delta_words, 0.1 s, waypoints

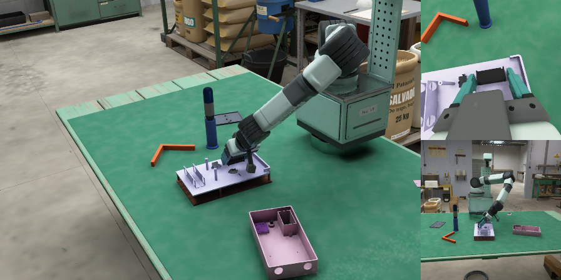R 20 793 1383, -26 74 62, 92 0 38, 70. Camera 854, -4 46 89, 100 8 0

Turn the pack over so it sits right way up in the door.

R away 1 tipnear 1 close 23
